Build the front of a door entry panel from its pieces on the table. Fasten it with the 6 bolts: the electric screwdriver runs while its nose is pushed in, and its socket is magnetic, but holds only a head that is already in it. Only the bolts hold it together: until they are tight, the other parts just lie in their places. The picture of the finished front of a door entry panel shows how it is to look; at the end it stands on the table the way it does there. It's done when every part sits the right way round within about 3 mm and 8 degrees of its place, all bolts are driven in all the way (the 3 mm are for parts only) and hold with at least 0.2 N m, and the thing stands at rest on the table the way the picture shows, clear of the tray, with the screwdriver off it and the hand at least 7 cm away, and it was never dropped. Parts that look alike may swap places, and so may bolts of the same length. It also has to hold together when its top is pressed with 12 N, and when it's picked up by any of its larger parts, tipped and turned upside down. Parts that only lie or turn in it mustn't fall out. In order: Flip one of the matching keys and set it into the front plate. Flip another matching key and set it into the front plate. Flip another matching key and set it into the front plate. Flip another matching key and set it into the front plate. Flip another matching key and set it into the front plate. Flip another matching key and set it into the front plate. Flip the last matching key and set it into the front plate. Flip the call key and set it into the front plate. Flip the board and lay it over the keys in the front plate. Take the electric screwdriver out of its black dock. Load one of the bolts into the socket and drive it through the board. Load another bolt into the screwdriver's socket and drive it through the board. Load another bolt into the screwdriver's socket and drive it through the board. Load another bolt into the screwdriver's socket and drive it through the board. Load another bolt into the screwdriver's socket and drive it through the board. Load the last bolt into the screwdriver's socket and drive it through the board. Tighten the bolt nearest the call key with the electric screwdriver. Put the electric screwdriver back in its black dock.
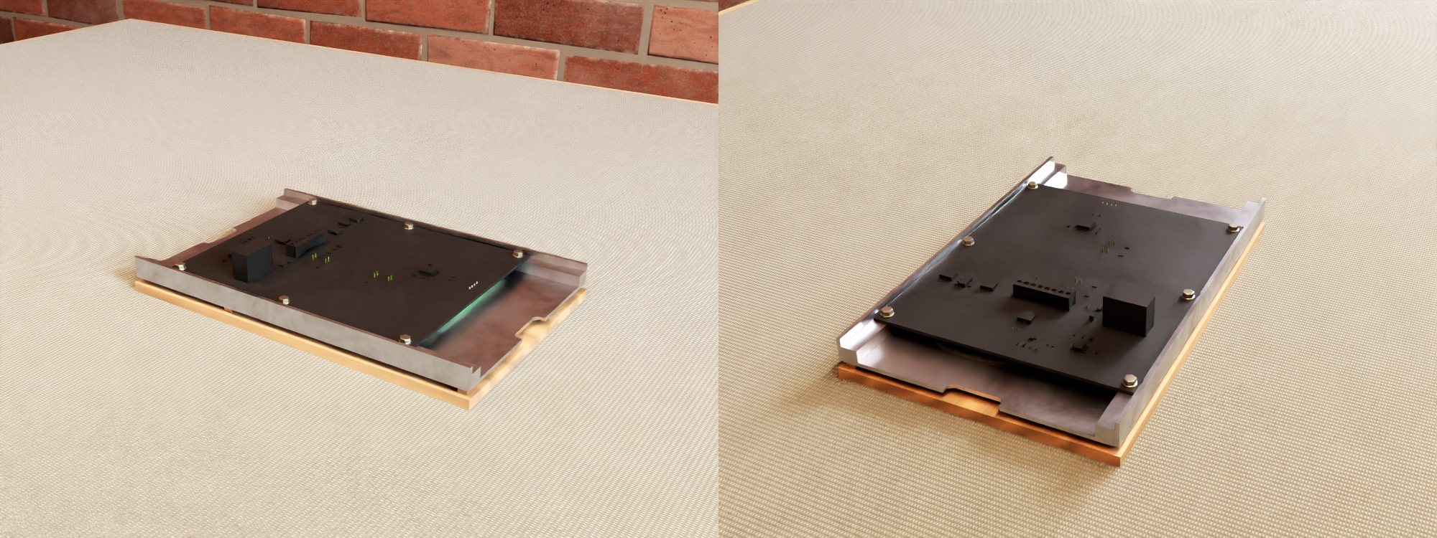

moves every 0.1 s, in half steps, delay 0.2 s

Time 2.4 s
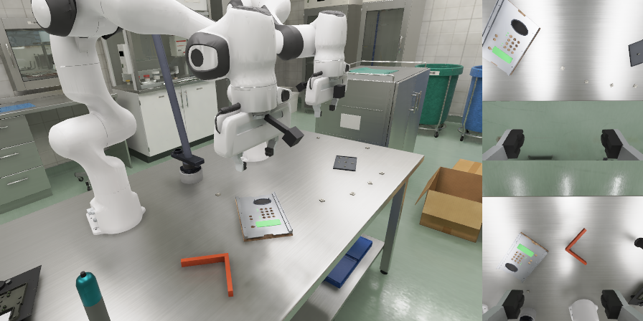C524 R506563391500600501431501428080e405482449 L567562479500600500569500573080e513480583

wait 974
R500500500500500500460 L500500500500500500460
R497506505506498493460 L500516500500504500460
R493516513516494485460 L502544499500508500460
R488528522525490475460 L502574499500514500460
R485538529533486465469 L500592498500518500464
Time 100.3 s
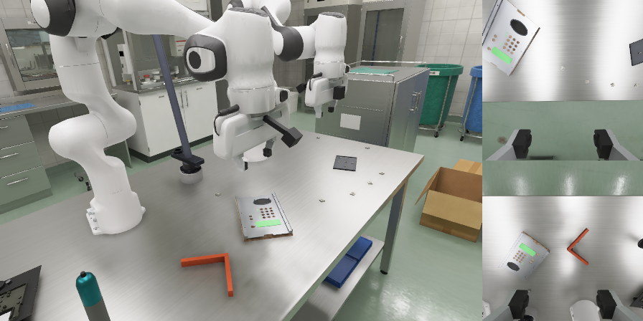C524 R506564392504600504432506427063e404482449 L567564479500600500570500571057e513480582

R481540535537486460500 L499602498500520500500
R478540538540486456500 L500608498500522500500
R480538540538488454500 L502606499498522500500
R479542536538488456500 L500606498498522500500
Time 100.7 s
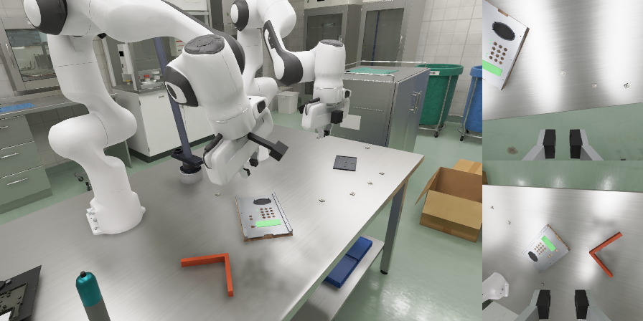C524 R502572398527592529446540426025e400481450 L567584478500600501579500561014e518481575

R477544536536488455500 L500604498498522500500
R475544533536490453500 L500604498498522500500
R477540534535492451500 L502604499499520498500
R479540536535492451500 L502604499499520498500
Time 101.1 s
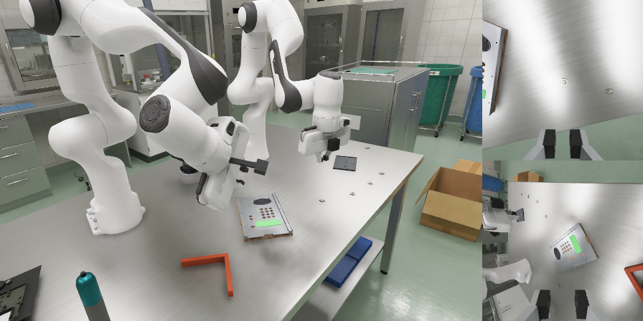C524 R498581406551567554472573437025e399481449 L567607478499600501588500547014e525485564

R481538536535492451500 L500594498498518500500
R479538534532494452500 L500578500498516500500
R481532528529498458500 L500558500498512500500
R482528524525498465500 L502540500500508500500
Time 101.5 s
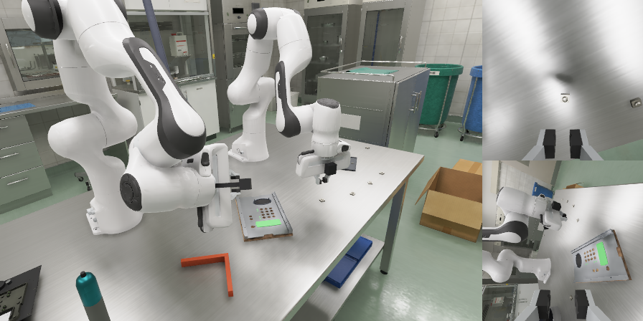C524 R494589414566530569506589456025e406484440 L567628478500600501594500534014e533493551

R486520517519498474500 L502522499
R491512512513500482500
R497504505507500489500 L500500500498500500500
hold
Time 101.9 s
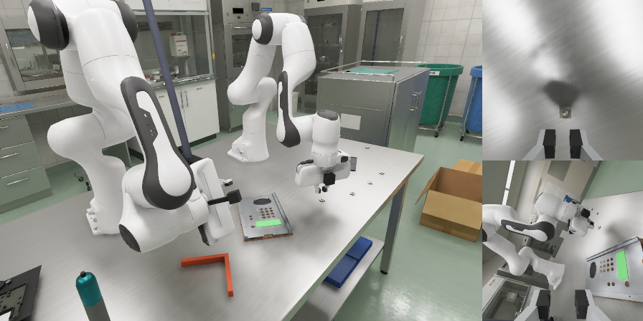C524 R491594418569503572528591469025e415490430 L567636478500600501596500529014e537498545

R498502500
hold
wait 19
L502514499
L506532499500496500500
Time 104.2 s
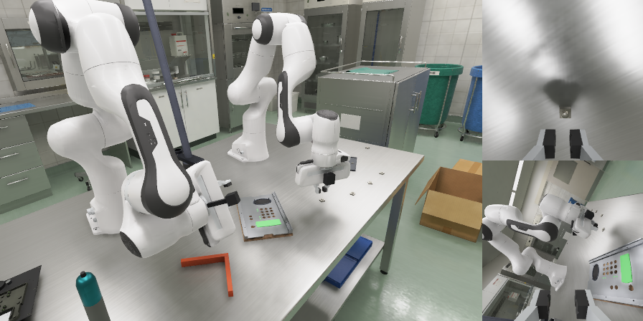C524 R490595419569500572531591471025e416491428 L567635478500600500596500529014e537498546

L504540499
L502530499
L500516498
L502508500
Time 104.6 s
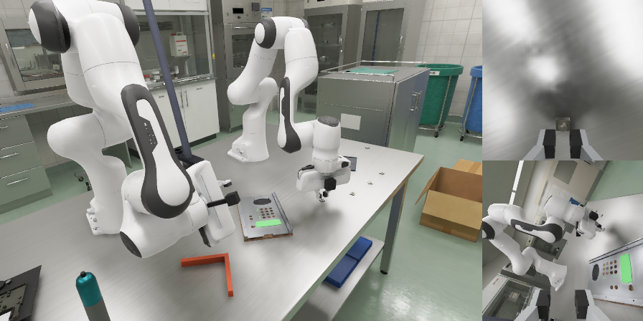C524 R490595419569500572531591471025e416491428 L568642478499600500595500531014e539501542

L500504498
L500504498
hold
L500502500
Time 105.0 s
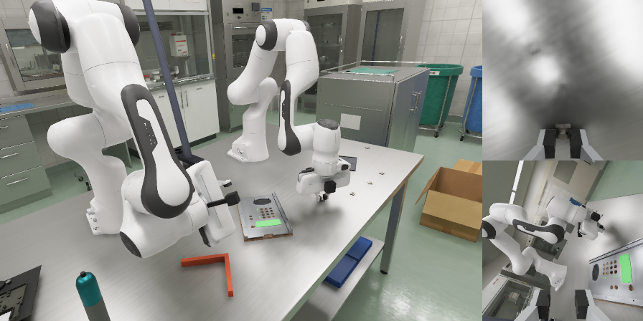C524 R490595419569500572531591471025e416491428 L568643477500600500595500530014e540503541

L500502502500500500486
hold
hold
hold
hold
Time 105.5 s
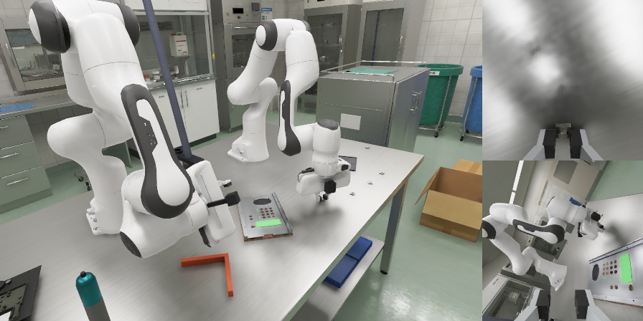C524 R490595419569500572531591471025e416491428 L569643477500600500595500530009e540503540

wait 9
L500500500
L500482500
L498456500
L495424497495500503500
L488408497492500508500
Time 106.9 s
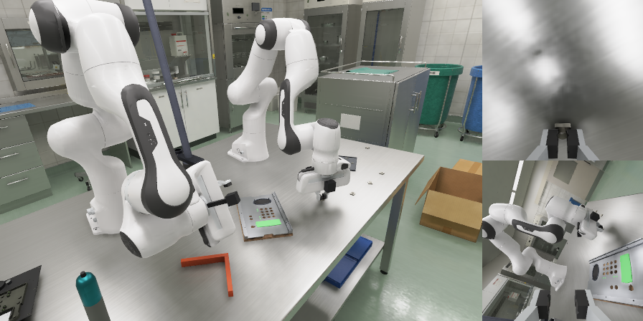C524 R490595419569500572531591471025e416491428 L568641478500600500595500530009e540502541

L485400494481498518500
L478400490473498528500
L474400489469498534500
L470400487467498533500
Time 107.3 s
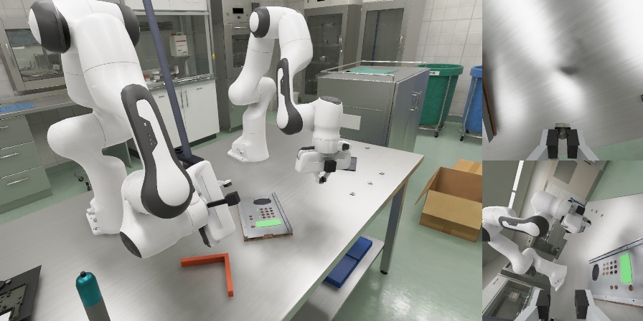C524 R490595419569499572531591471025e416491428 L566622477491599489595512530009e535492554

L470400487467498533500
L468398486467498533500
L465398483467498535500
R501500502 L462398480467500535500
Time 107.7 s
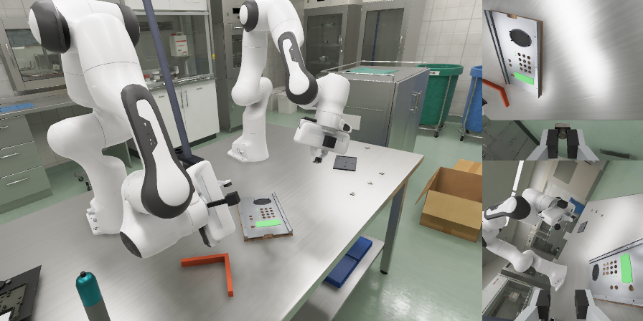C524 R490595419569499572531591471025e416491428 L559600474469589466588541525009e526484567

R515504516 L456404477467500535500
R529508532 L446416475467500533500
R545512552 L437462470467500535500
R556516565 L432514467465500535500
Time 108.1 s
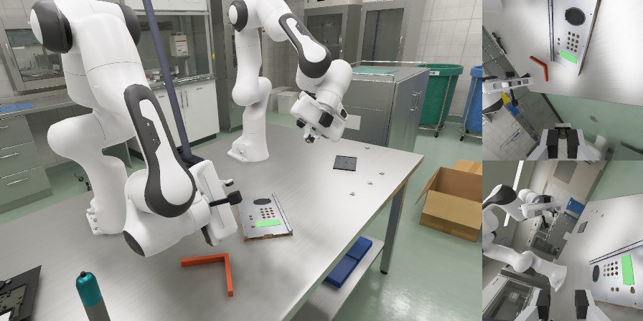C524 R492595420569499572531591471025e417491428 L552582471452571449576563515009e515481575

R563518571 L441558473465498535500
R564518567 L451578480467498535500
R562514567 L455584481469498536500
R560514566 L456580477469498534500
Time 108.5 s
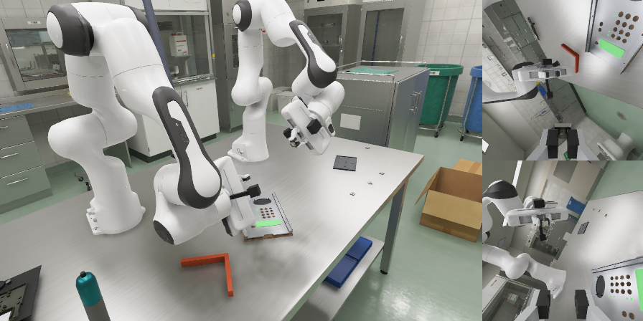C524 R505598434569499573531591471025e422493430 L537584464436539433556582495009e520482572

R554510558 L457562473473498528500
R544508548 L460542470477498525500
R529502532 L468522472484498517500
R518500521 L479510478491498510500
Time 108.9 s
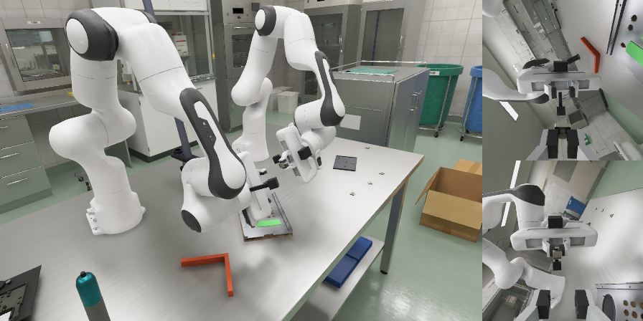C524 R517601447569499573531591471025e429495433 L528599459431509428537590476009e540492558

L488502489497500505500
hold
R500500500
hold
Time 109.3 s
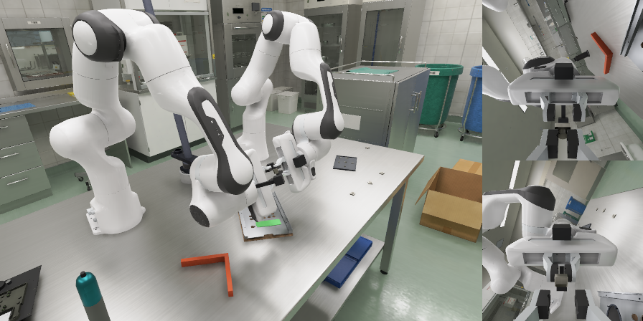C524 R520601451569499572531591471025e431496435 L524600455431500427530591471009e547498553

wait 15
L500500500506500508500
L500500500515500516500
L500500500528500529500
L500500500539500542500
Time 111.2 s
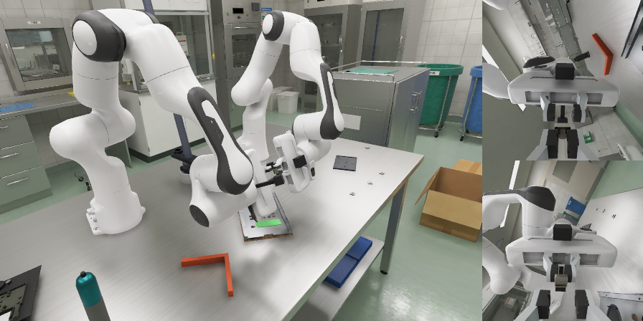C524 R520601451569499572531591471025e431496435 L524600455431500427527593474009e547498552

L500500500545500550500
L500502500547500551500
L500500498547500551500
L500500498547500553500
